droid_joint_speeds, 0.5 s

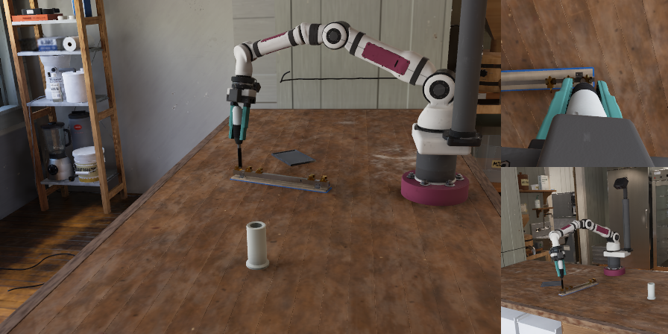R joints 15 59 47 -10 86 -110, 556 -82 137, 10 23 -97, 91 -41 0, 30. Camera 206 1356 516, 20 -93 -31, -98 -20 -4

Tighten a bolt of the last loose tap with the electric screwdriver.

[0.00, -0.01, 0.02, 0.00, -0.01, 0.01, 1.00]
